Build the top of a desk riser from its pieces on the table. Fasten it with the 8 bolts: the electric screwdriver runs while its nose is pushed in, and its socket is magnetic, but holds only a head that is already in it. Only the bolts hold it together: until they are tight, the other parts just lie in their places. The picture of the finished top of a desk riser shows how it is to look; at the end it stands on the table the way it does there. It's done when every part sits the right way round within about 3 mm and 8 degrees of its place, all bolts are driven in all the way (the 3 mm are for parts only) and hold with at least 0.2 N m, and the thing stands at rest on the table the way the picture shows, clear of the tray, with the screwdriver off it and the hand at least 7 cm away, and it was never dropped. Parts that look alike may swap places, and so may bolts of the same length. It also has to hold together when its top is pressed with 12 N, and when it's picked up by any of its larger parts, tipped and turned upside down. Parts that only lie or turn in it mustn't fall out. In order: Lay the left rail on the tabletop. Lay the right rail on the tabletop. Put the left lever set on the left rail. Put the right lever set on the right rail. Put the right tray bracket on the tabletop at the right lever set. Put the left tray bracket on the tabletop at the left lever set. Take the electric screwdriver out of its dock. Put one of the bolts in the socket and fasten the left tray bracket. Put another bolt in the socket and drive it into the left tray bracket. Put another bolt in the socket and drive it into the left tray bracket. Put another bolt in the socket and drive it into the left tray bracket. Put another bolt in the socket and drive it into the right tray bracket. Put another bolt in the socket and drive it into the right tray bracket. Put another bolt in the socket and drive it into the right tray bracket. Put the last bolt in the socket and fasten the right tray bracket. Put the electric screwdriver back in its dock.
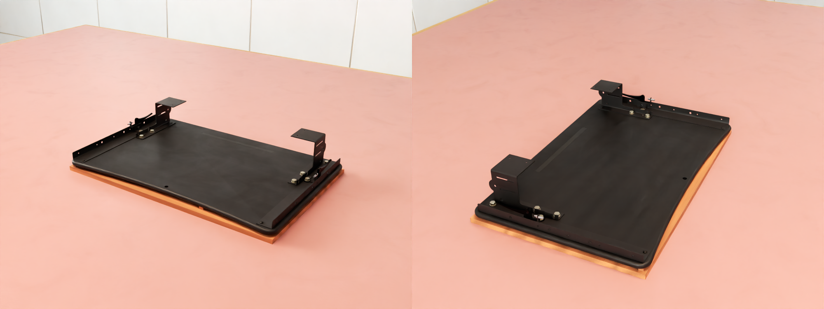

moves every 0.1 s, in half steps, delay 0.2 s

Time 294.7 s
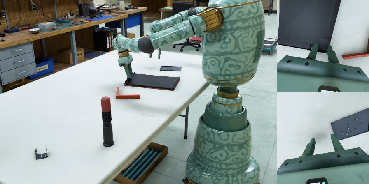C522 R532641756498600500595502468052e601567777 L493645673524597492468500405031e517581617

hold
L500498500
hold
L501494502
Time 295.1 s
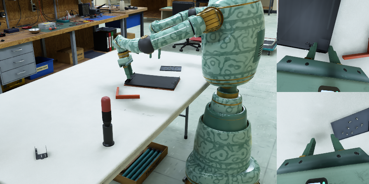C522 R532641756498600500595502468052e601567777 L493645672524597492469500405037e517582617

L499488502500500500503
L496480501
L494472500500500500524
L494464502
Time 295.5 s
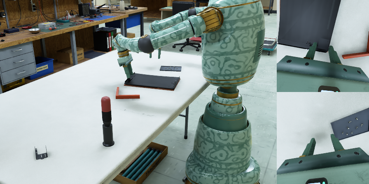C522 R532641756498600500595502468052e601567777 L492644673524597492469500405040e517581617

L496458501500500500518
L500460500
L501470498
L501484498
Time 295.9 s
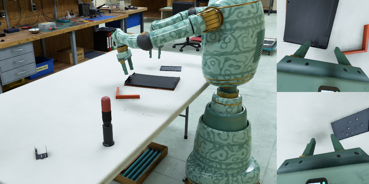C522 R532641756498600500595502468052e601567777 L491636673524597492468500405083e515577617

hold
hold
hold
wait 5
L502498499
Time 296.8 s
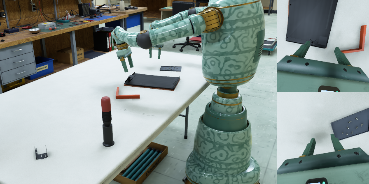C522 R532641756498600500595502468052e601567777 L491633673524597492469500405083e515575616

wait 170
L500498500
R502492499 L497498497499490502500
R502484499 L492498494495478505500
R502476499 L485496490492464508500
R500474500 L479496485490448509503
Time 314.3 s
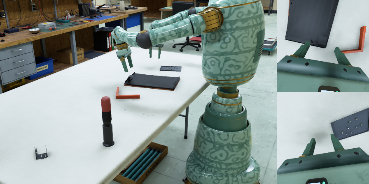C522 R532640756498600500595502468052e601566777 L491633672524597492473499404083e515575616

R500472500 L476498482491436511500
R500470500 L474498480489430511495e497480482
R500474500 L472496481489430511500
R502480501 L472494481491428513500
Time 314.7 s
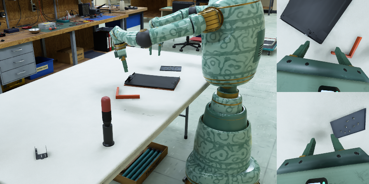C522 R532635756498600500595502468052e601563778 L486633670519598494514491401086e514573613

R502490499 L476498480491428513500
L474496480492428510500
R500498500 L474496482494428510500
L474496480494428510500
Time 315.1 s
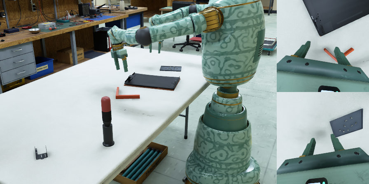C522 R532631756498600500595502468052e602561778 L480632666513599496563488423081e514569609

L474494480494428510500
L474494482496428509500
L474494480499428511500
L474496480500428508500
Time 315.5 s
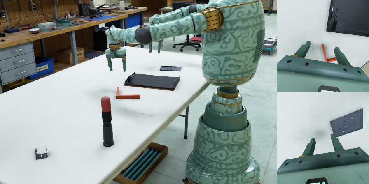C522 R532631757498600500595502468052e601561778 L475632663508600497592491461081e513567606

L476496480500432508500
L478496481500438508500
L484496486502452506500
L489496491501468504500
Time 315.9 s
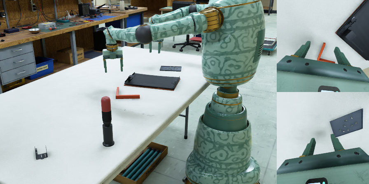C522 R532631757498600500595502468052e601561778 L468631658501600500598499519081e514566603

L495496495501484502500
hold
hold
L502500499500500500500
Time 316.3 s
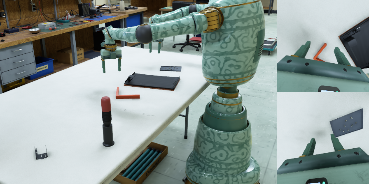C522 R532631757498600500595502468052e601561778 L465630656499600501592501538081e514565601

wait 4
B500502500
B499505500
B498509500
B497514500
B497518500
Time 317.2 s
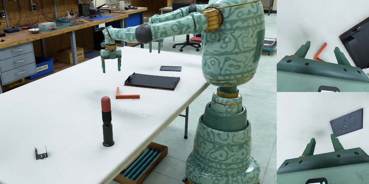C522 R532631756498600500595502468052e601561777 L465630656499600500592501539081e513565600

B496521499
B495525499
B494529500
B493533500
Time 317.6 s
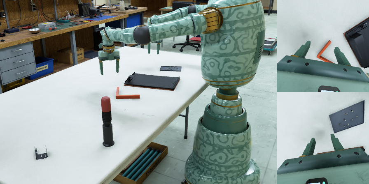C522 R530631750498600500595502468052e599561771 L463630650499600501592501539081e511565594

B493537499
B493540499
B492542500
B491545500
